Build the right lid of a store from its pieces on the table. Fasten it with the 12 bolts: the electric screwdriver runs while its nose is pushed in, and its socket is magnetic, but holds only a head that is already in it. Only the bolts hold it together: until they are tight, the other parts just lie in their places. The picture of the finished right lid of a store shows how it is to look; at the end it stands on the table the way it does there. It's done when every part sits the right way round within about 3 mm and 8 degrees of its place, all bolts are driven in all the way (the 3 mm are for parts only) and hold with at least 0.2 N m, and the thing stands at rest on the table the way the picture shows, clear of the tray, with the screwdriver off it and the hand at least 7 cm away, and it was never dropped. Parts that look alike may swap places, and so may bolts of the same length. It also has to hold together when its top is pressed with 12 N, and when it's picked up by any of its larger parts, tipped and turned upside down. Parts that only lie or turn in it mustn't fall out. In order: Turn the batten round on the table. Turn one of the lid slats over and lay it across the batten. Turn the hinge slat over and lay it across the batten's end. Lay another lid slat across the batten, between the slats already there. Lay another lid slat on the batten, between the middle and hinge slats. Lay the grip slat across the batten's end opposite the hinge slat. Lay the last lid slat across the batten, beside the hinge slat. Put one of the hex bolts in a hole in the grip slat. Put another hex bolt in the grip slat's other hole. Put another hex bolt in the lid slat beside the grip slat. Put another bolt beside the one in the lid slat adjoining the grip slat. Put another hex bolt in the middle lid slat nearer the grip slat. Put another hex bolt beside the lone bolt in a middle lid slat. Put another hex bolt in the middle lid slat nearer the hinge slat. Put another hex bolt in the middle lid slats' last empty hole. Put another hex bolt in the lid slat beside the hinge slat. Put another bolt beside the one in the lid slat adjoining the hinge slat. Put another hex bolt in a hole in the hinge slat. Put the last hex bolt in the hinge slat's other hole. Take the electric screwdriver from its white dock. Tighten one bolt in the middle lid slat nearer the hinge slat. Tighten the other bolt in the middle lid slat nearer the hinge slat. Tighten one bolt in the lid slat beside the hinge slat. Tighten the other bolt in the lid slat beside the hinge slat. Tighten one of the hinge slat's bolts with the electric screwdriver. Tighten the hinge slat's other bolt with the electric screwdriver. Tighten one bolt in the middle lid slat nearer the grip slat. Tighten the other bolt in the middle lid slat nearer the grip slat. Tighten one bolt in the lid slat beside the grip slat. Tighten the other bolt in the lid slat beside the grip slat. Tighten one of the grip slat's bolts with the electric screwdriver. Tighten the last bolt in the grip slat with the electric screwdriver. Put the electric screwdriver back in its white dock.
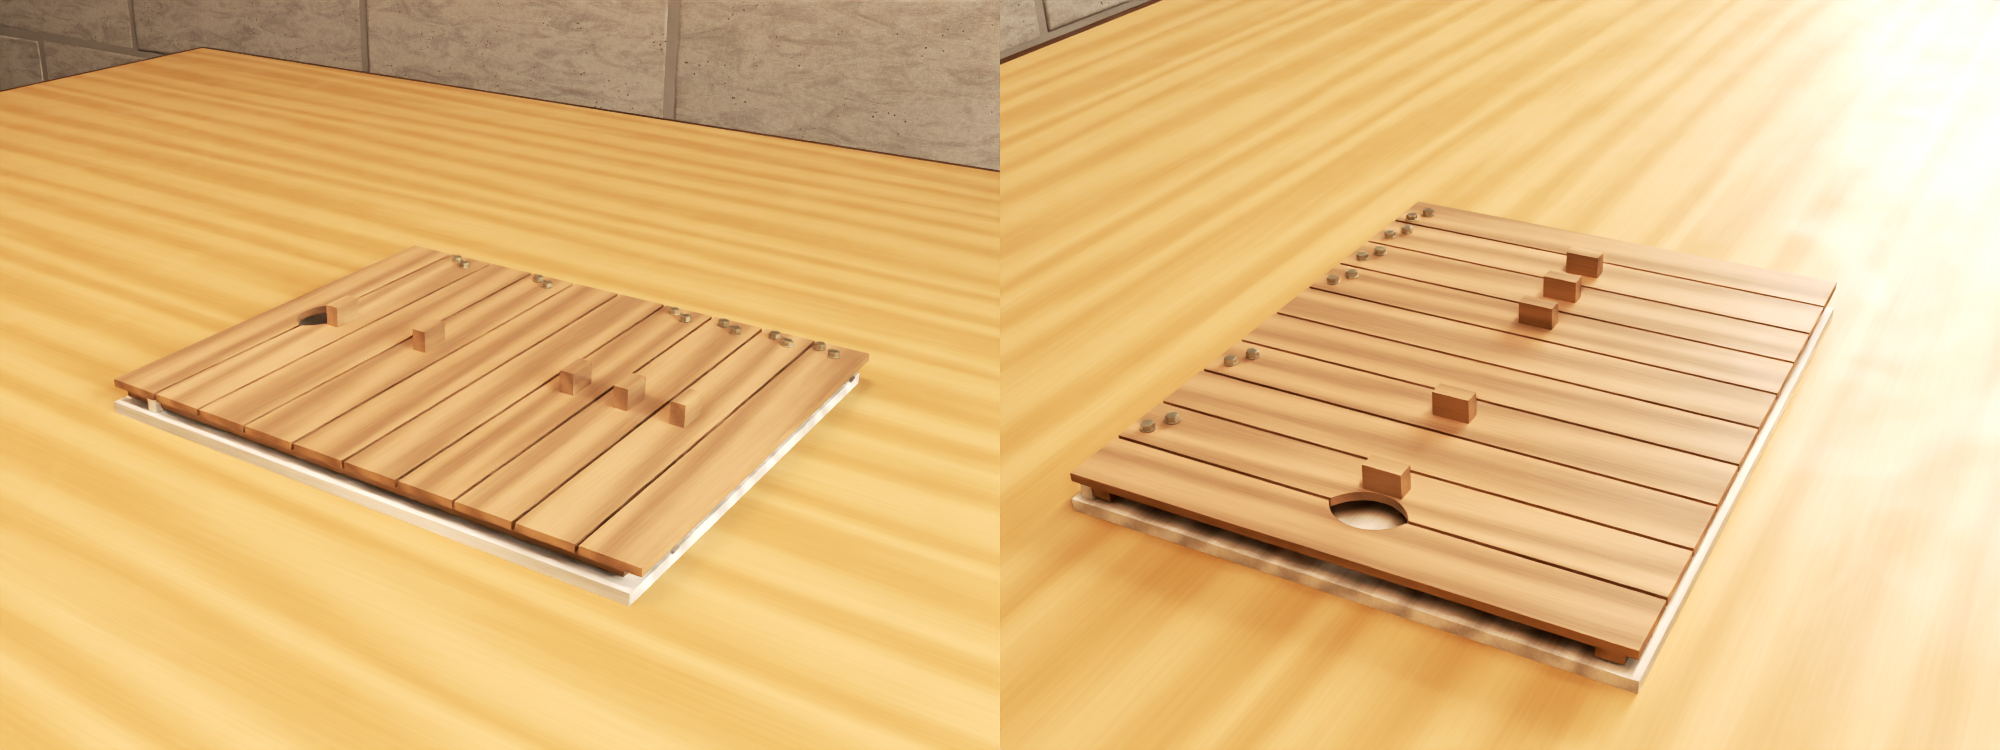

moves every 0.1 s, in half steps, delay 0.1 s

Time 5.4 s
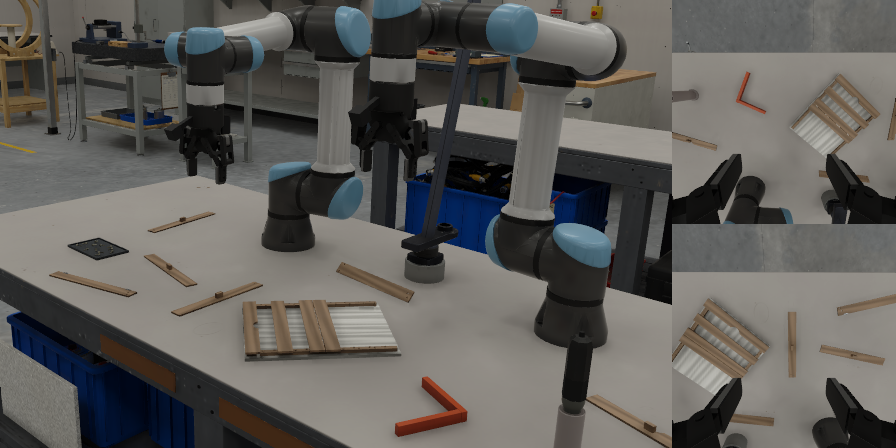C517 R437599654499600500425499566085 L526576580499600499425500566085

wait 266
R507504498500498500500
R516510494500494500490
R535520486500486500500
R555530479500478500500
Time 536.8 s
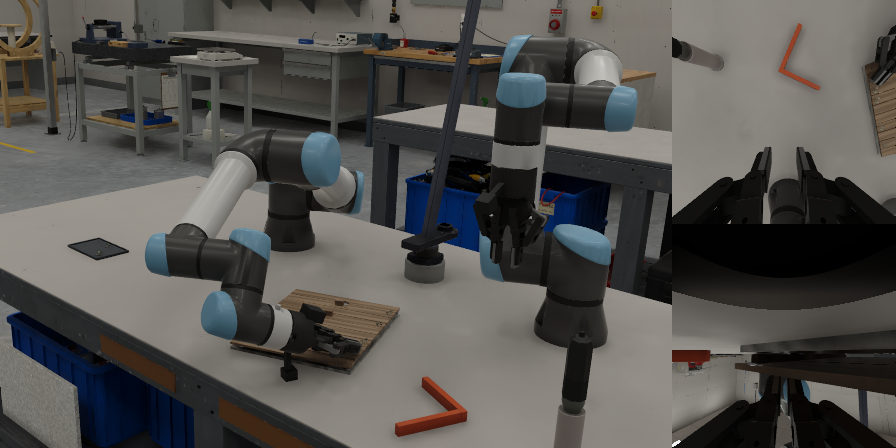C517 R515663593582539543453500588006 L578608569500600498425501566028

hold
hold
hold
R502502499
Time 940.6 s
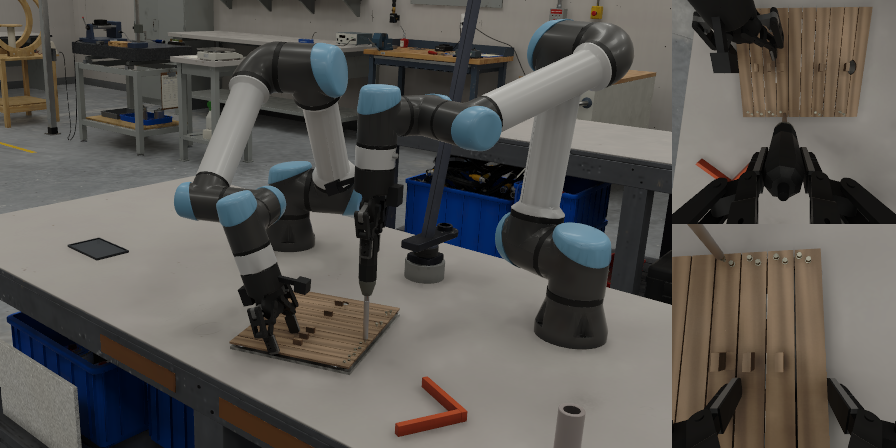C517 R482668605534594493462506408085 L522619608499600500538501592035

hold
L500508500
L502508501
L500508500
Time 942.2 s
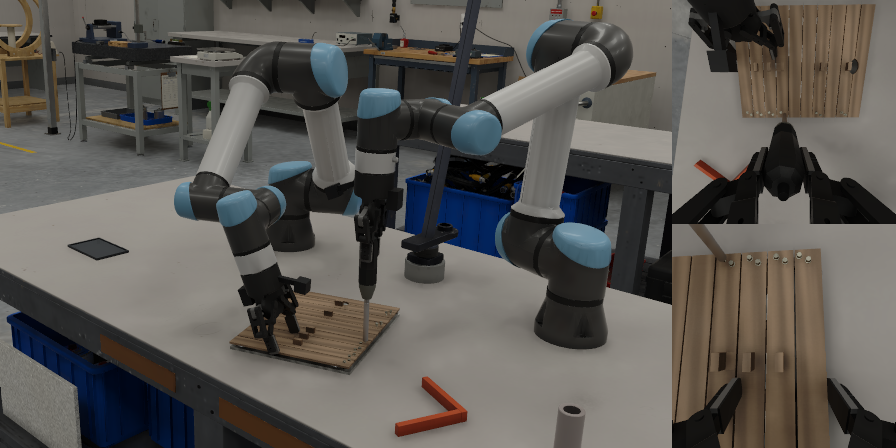C517 R482668605534594493462506408085 L522621608499600500538501592035

L502508501
hold
hold
L499508502
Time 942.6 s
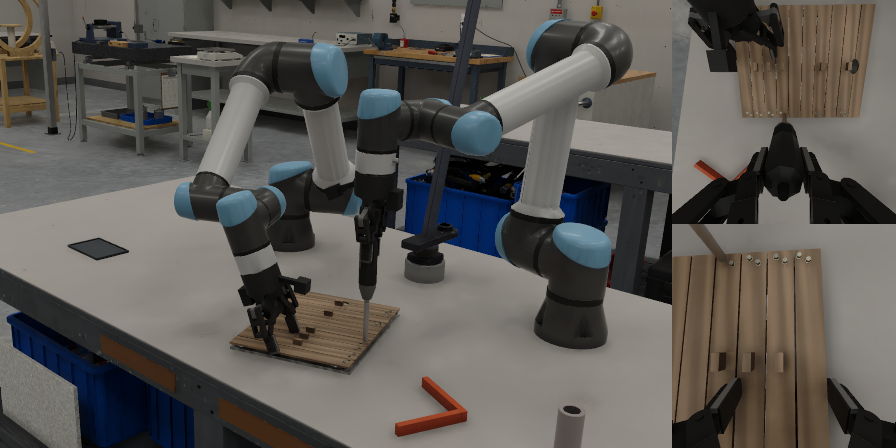C517 R482668605534594492462506408085 L522621608498600500538501592035

hold
L500508500
L502510501
hold
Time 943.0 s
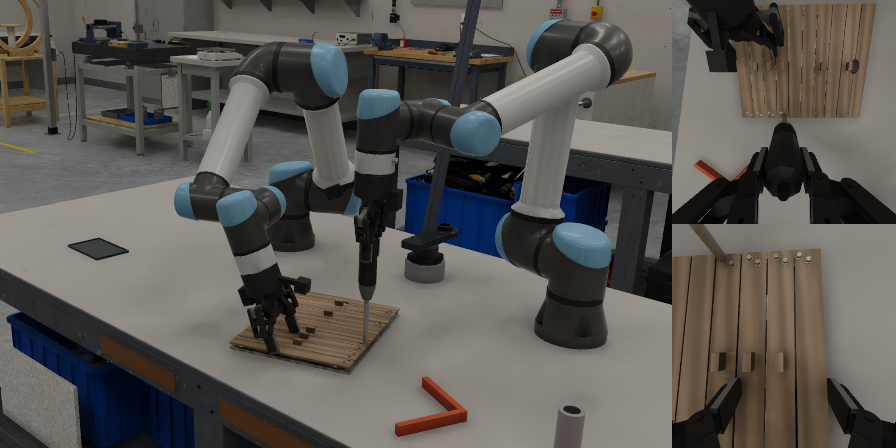C517 R482668605534594492462506408085 L522621608499600499538501592035

hold
L500510500
hold
L500510500
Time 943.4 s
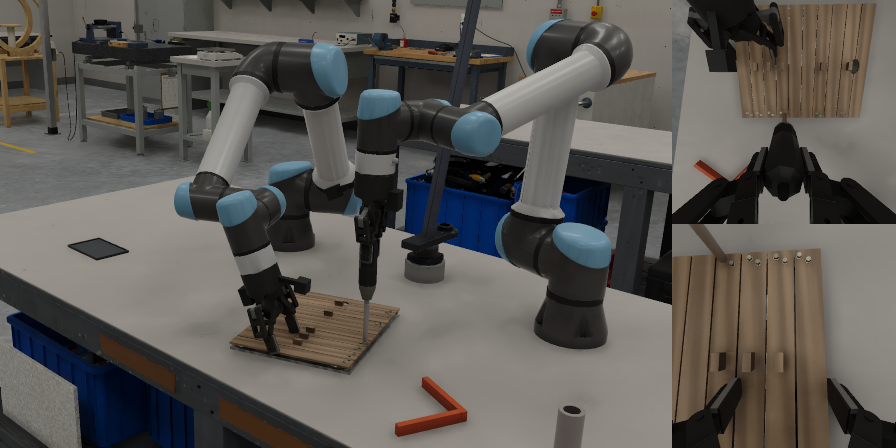C517 R482668605534594492462506408085 L522621608499600499538501592035

hold
L500512500
hold
hold
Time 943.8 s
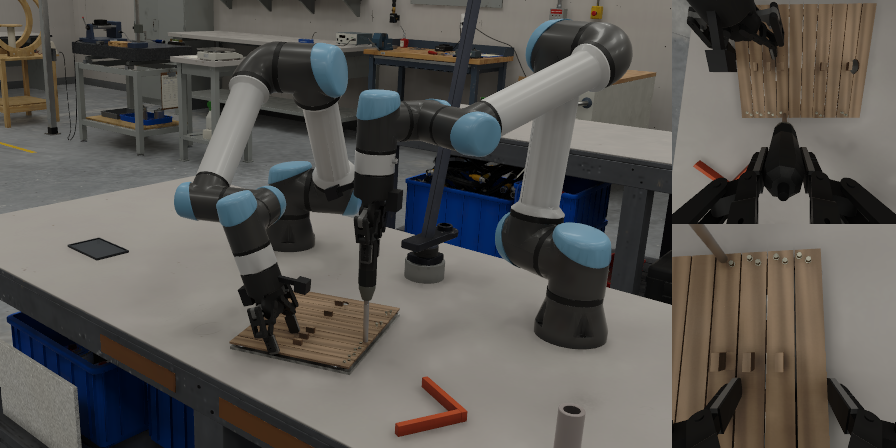C517 R482668605534594492462506408085 L522622608499600500538501592035

L501512502
hold
hold
hold
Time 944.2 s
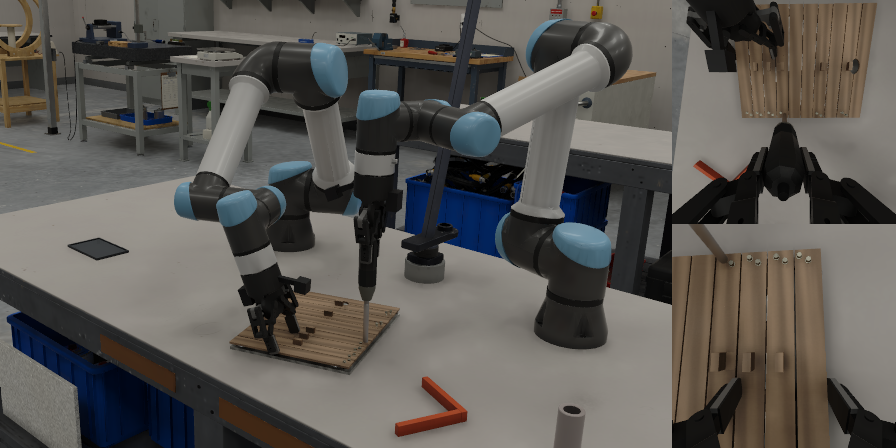C517 R482668605534594492462506408085 L522622608499600499538501592035

hold
hold
L502512501
hold
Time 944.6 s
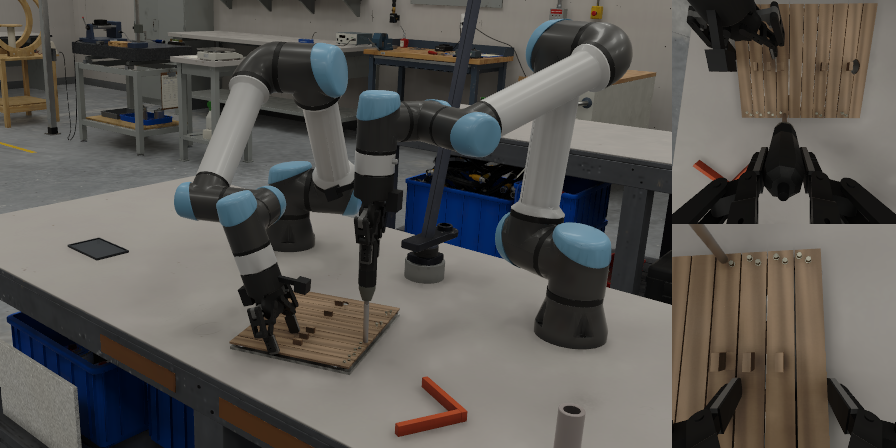C517 R482668605534594492462506408085 L522622608499600499538501593035

L500512500
L500512500
hold
hold
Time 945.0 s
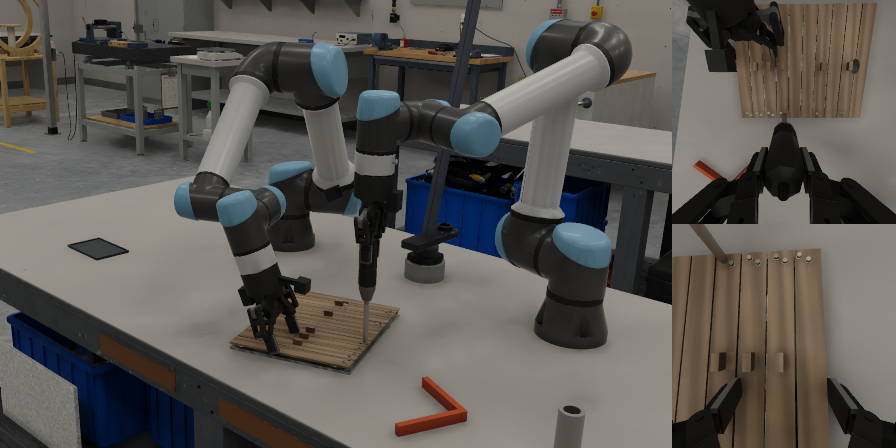C517 R482668605534594492462506408085 L522622608499600500538501592035

hold
hold
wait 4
L502506501
L502496501
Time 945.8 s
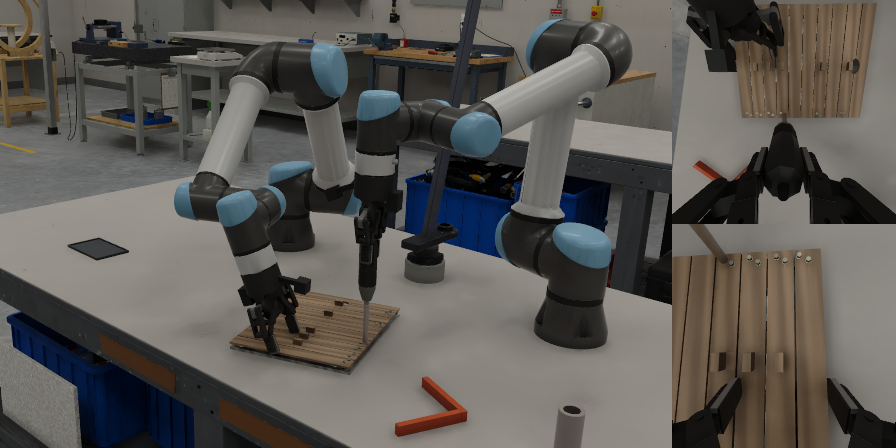C517 R482668605534594492462506408085 L522622608499600499538501592035

L500486500
L499480502
L504474509
L505476520
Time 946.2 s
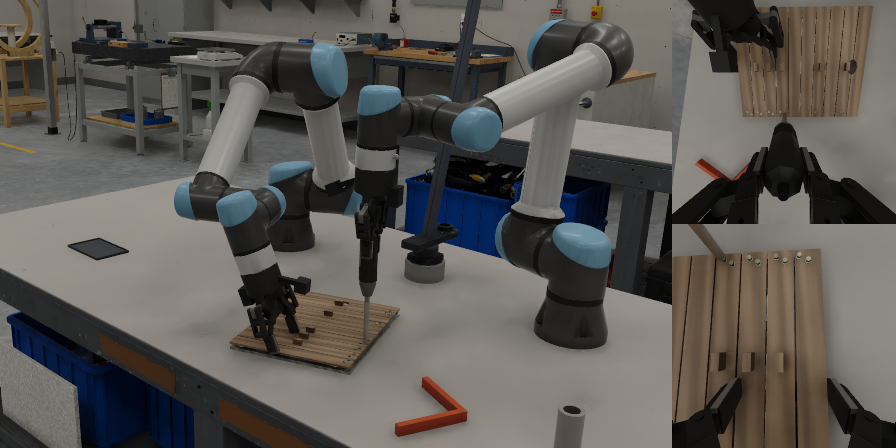C517 R482668605534594493462506408085 L523618609499600499538501592035

L512486540
L518494558
L522498568
L522500566
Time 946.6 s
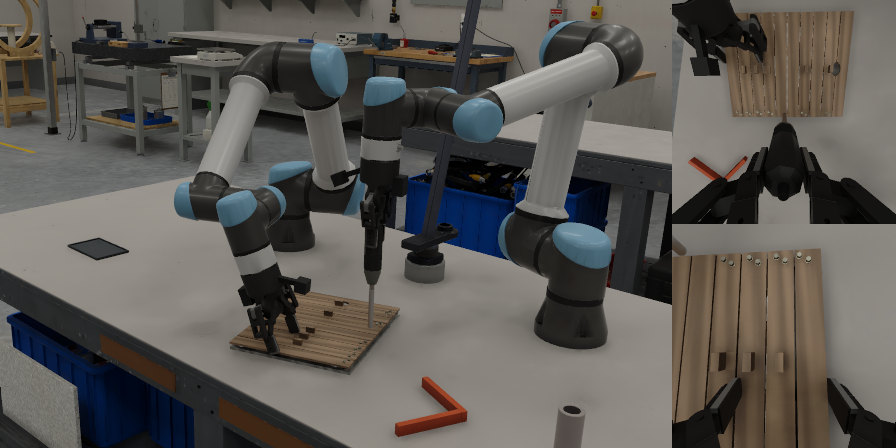C517 R482668605534594493462506408085 L526617619499600499538501592035

L517500548
L511500530
L505502514
L501502504
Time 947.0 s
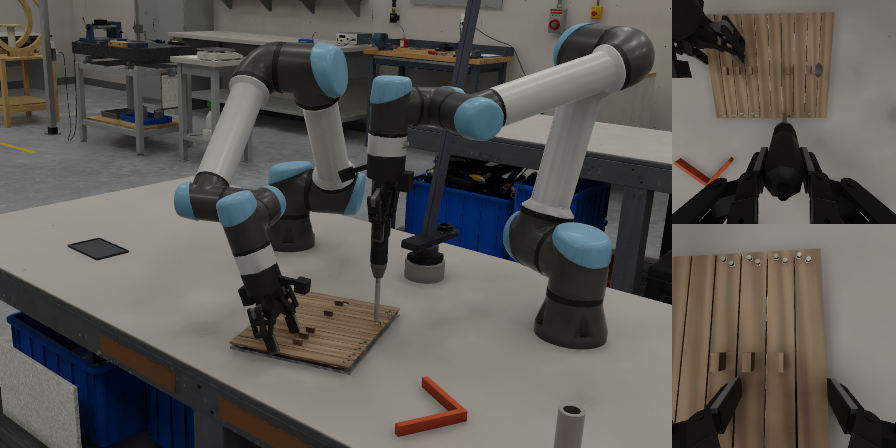C517 R482668605534594493462506408085 L529617628498600499538501592035

hold
hold
L500498500
hold
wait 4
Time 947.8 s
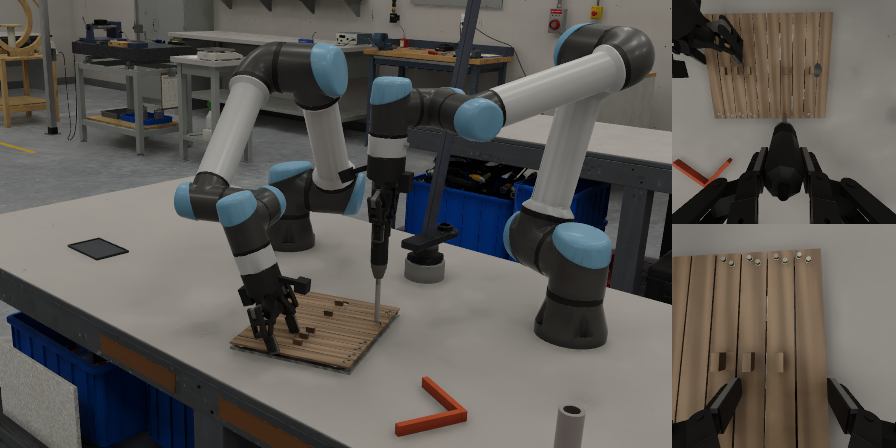C517 R482668605534594493462506408085 L529618628498600500538501592035

hold
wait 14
L500502500
L500504500
L502504501
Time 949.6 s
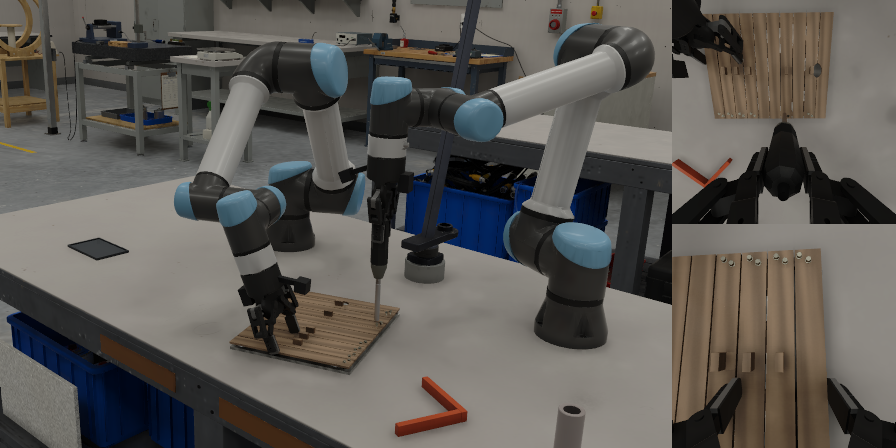C517 R482668605534594493462506408085 L529618628499600500538501592035

L500502500
L500502500
L500502500
L499502498
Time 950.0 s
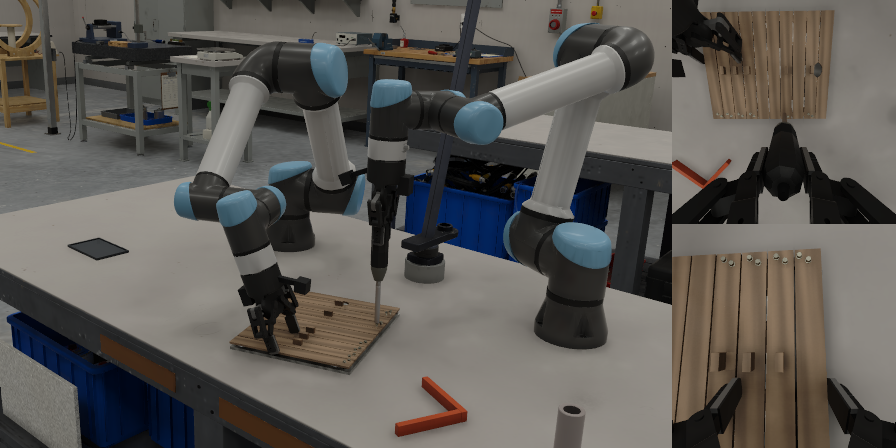C517 R482668605534594493462506408085 L529619628499600500538501592035

hold
L502502499
L504502501
L503502505
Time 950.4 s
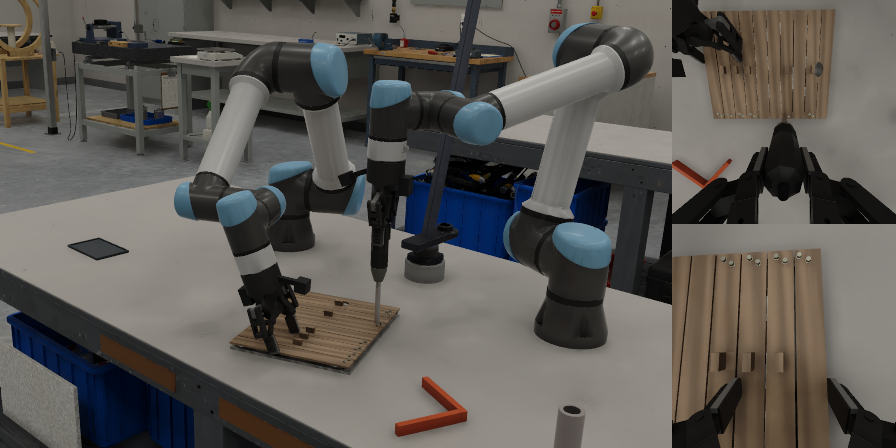C517 R482668605534594493462506408085 L529619628498600499538501592035

L500500506
L497500503
L494500498
L497500497
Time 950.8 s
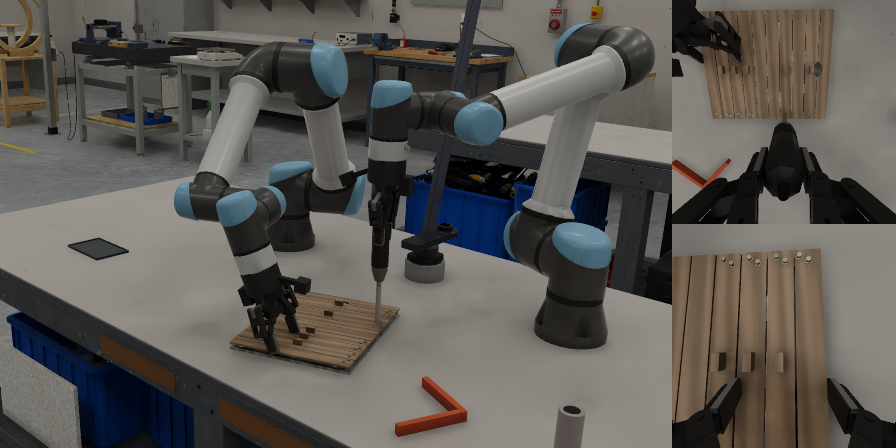C517 R482668605534594493462506408085 L529620628499600499538501592035

L501500496
hold
L502500501
hold
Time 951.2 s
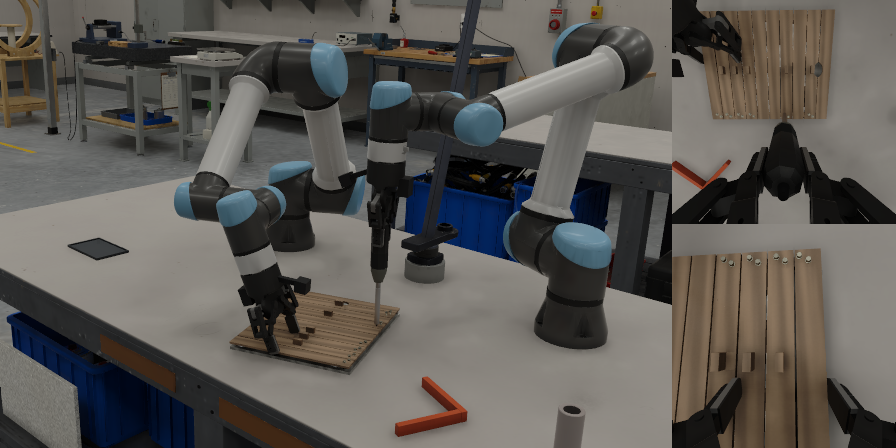C517 R482668605534594493462506408085 L529620628499600500538501592035

L499500502
hold
L500502500
L500504500
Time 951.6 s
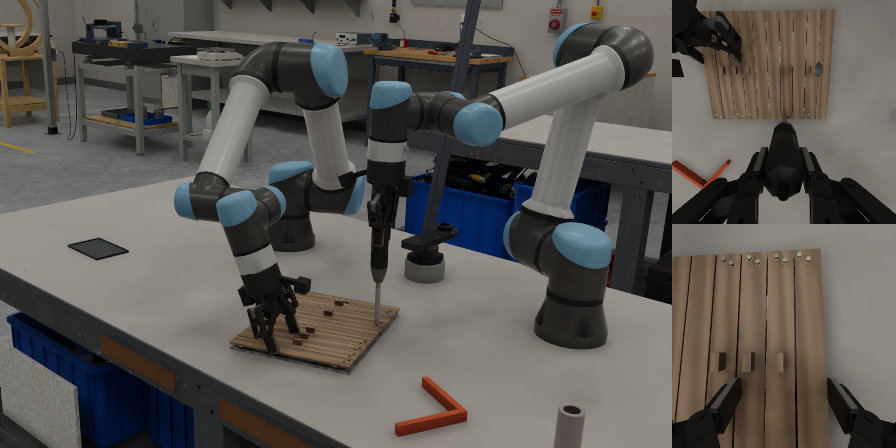C517 R482668605534594493462506408085 L529620628499600499538501592035

L500506500
L500508500
L500508500
L500508500
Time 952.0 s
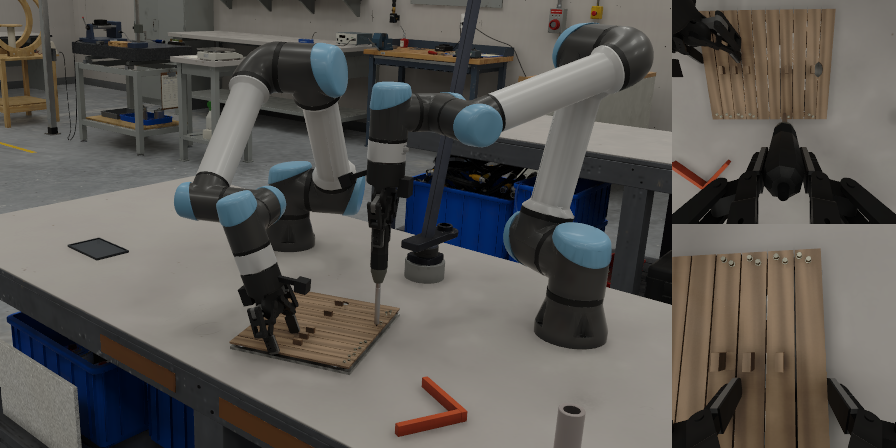C517 R482668605534594493462506408085 L529620628499600499538501592035

hold
hold
hold
L502508501
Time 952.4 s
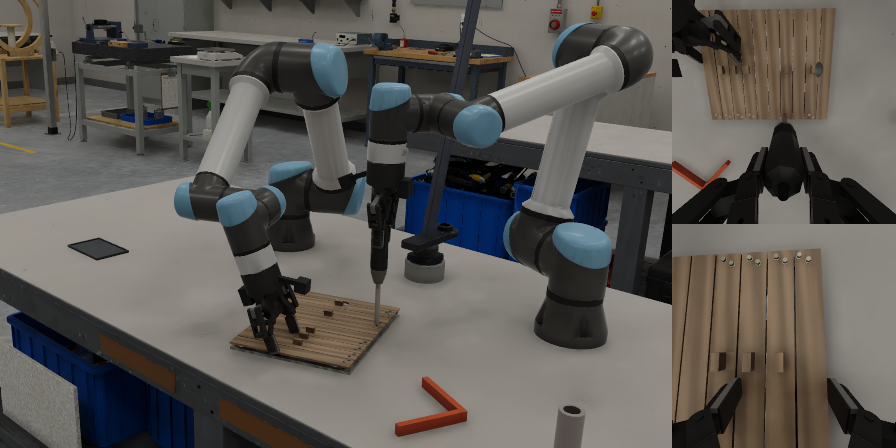C517 R482668605534594493462506408085 L529621628499600499538501592035

hold
hold
hold
L500508500
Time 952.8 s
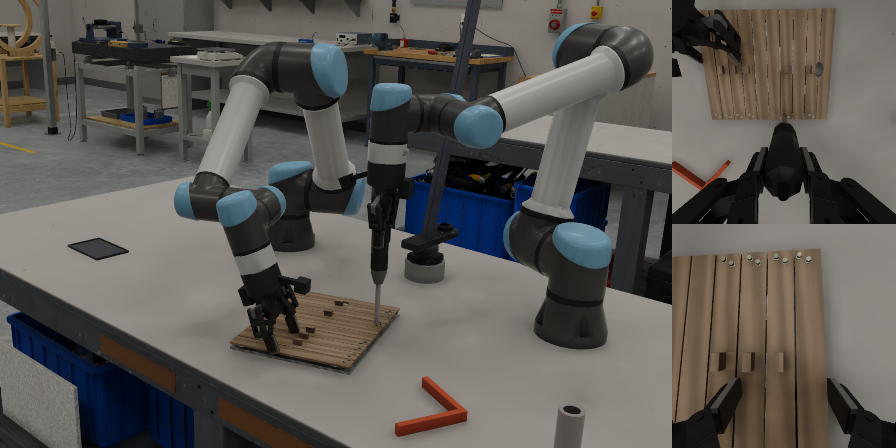C517 R482668605534594493462506408085 L529621628498600499538501592035

hold
hold
hold
L500508500
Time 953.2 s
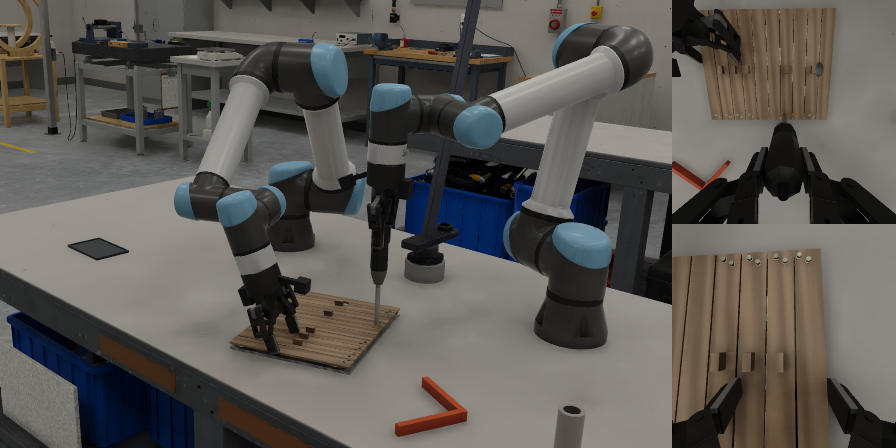C517 R482668605534594493462506408085 L529621628499600499538501592035

hold
L500510500
hold
hold
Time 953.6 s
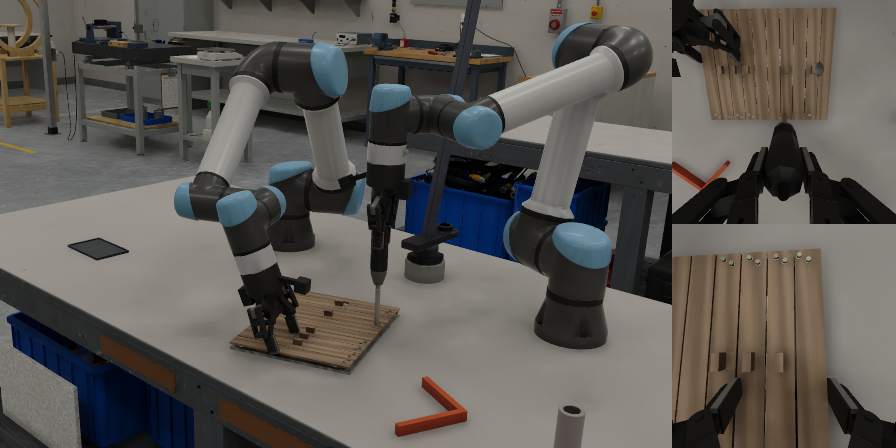C517 R482668605534594493462506408085 L529621628499600500538501592035

hold
L501510502
hold
L502510501
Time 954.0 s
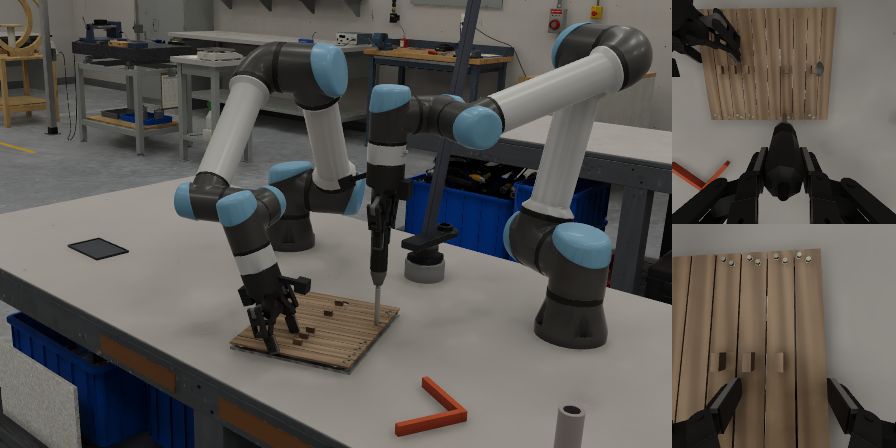C517 R482668605534594493462506408085 L529621628499600499538501592035

hold
hold
L500510500
hold
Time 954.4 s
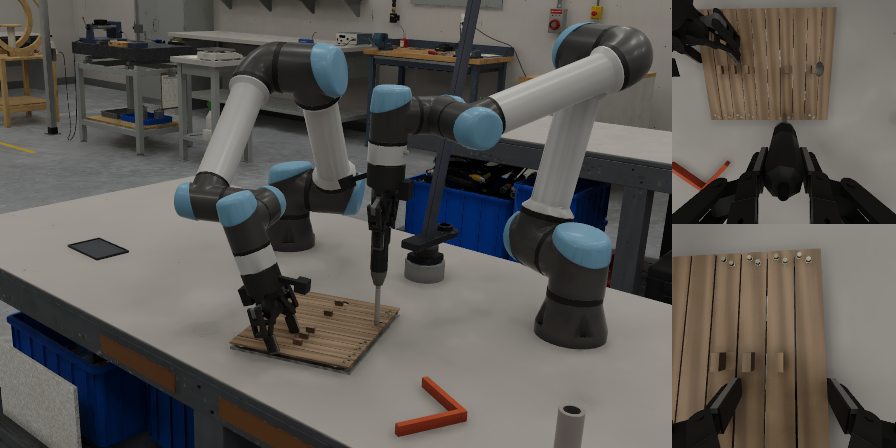C517 R482668605534594493462506408085 L529621628498600499538501592035

L502512501
hold
hold
L500512500
